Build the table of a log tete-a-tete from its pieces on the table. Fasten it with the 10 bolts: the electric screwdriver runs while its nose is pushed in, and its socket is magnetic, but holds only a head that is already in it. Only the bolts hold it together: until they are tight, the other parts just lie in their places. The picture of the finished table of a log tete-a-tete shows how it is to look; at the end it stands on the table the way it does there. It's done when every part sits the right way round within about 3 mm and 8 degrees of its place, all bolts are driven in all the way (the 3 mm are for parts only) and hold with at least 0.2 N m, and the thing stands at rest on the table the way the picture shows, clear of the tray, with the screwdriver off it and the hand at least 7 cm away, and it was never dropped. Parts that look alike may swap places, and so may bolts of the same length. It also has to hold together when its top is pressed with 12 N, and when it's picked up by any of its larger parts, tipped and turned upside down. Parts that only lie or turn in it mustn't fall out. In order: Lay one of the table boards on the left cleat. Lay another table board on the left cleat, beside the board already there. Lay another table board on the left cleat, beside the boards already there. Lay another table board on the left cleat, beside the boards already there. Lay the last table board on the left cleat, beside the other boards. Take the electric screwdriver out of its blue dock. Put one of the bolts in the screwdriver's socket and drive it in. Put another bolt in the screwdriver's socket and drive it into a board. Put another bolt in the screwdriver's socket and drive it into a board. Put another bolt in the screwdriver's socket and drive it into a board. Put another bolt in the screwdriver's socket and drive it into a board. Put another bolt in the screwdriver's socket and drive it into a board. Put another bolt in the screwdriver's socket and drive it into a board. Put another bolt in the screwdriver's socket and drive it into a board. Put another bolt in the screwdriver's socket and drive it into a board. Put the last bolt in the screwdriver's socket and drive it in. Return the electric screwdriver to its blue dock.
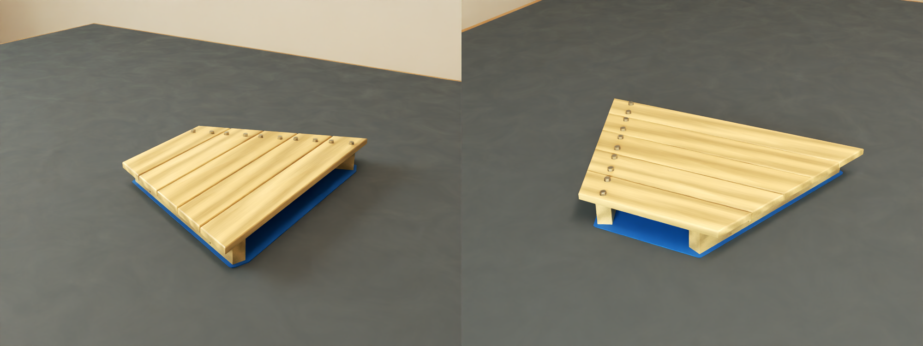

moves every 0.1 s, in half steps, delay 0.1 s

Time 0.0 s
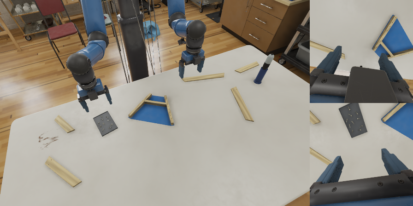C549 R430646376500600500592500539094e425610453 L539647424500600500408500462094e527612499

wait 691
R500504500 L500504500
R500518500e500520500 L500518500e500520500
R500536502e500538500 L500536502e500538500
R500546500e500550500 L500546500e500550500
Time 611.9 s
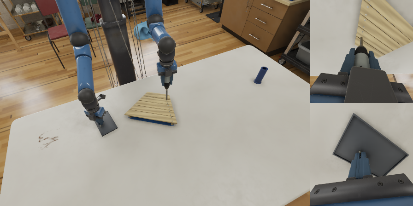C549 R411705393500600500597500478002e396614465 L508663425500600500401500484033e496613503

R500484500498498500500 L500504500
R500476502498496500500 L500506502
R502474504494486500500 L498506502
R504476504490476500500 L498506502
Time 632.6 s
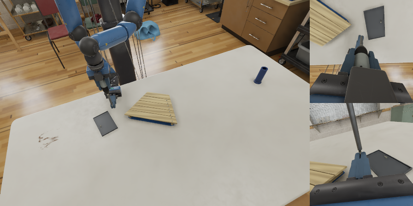C549 R431688408512509401401500488002e385616489 L431649407500600500401500484033e467599477

L500500500
L500502500
L502504502
L502506502
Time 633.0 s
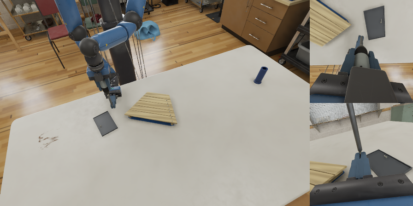C549 R431688408512510401401500488002e385616489 L431650407500600501401500484033e467599477

L500508502
R502496500498500500500 L500510502
L500510502
L500510502
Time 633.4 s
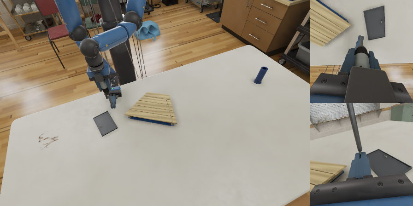C549 R431688408512510401401500488002e385616488 L431651407500600501401500484033e467599477

hold
L500506502
L500502502
L500500502
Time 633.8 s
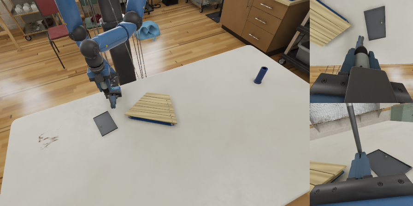C549 R431688408512510401401500488002e385616488 L431651407500600501401500484032e467599477

R500496502 L500498502
hold
hold
hold
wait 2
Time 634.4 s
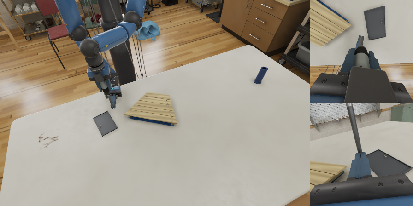C549 R431688408512510401401500488001e385616488 L431651407500600501401500484032e467599477

hold
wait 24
R500498500500500500514
R500498500500500500508
hold
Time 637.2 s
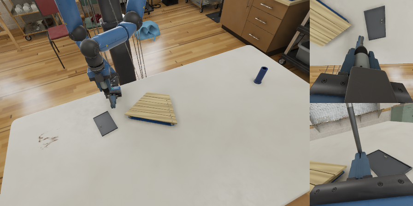C549 R431688408512510401401500488001e385616489 L431651407500600501401500484032e468599478

hold
hold
hold
R500500502
R500500506
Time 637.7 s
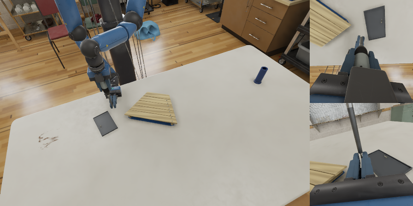C549 R431688408512510401401500488008e385616489 L431651407500600501401500484032e468599478

R499498512
R495494522500500498500
R493490528504500492503
R493488524507502482503 L504496502
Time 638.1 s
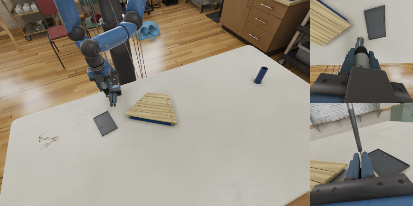C549 R430687411512510401401501488008e383616489 L431651407500600501401500484032e468599477

R491488514513504471503 L514494505
R490488496518504461503 L537496512
R491490484522506455496 L559500517
R491490480524508451500 L577502524
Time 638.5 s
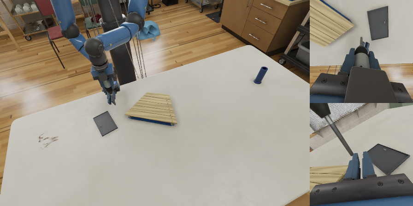C549 R428685412513519403404527493011e374614493 L436651409500600500401500484032e470601480

R491492478524508449500 L589504526
R491494478526512449500 L591506528
R491496478526514451500 L589504526
R489498478526514451500 L591506526
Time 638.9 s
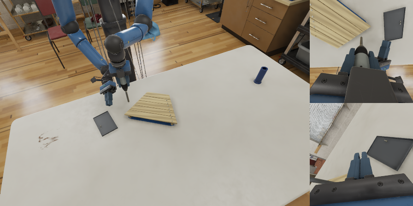C549 R427683407515532407422562509005e372612501 L456652415499600500401499484032e479607488

R487498479526516453500 L591508526
R489498478526520455500 L591508528
R491500478526520455500 L591506528
R491502480524520459500 L583506526
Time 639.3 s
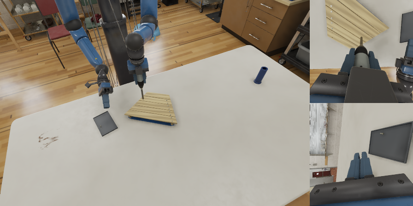C549 R424683402517545412452581533005e375611507 L477654421499600500401499484032e487612497

R491502482522520463500 L575506525
R491504482522522463500 L575506521
R491504482522522463500 L575506519
R491506484524524463500 L573506519
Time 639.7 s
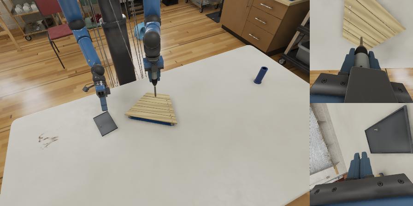C549 R422683398518555418484584553005e380612508 L494656426499600500401499484032e492614503

R491508482526528463500 L567510519
R491510480528530461500 L549514516
R489510480530532461500 L526514509
R489512480528534463500 L510512502
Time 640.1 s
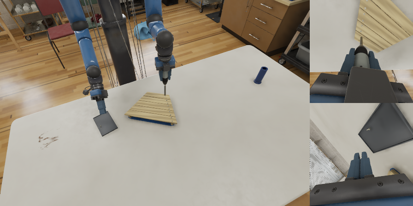C549 R420685394519565427521570568005e384613506 L507659430499600500401499484032e495614507

R489514480528534463500 L502508500
R489514478528536465500
R489516478528538467500 L500500500
R489518480529538469500 L500500500
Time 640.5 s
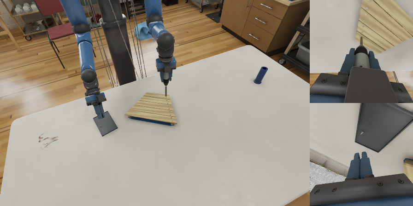C549 R418688389520575437556544570005e388615499 L508660430500600500401500484032e495614507

R487518479529540471500
R487520479529540473500
R489522480527538475500
R491522484523532481500
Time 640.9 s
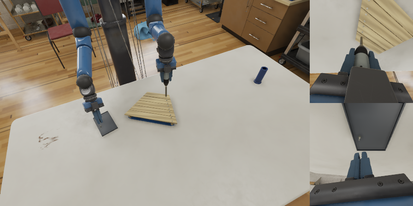C549 R415693384520583448583514555005e391616490 L508661430500600500401500484032e495614507

R495524488515522487500
R498522494510514492500
R498514500
R498508500
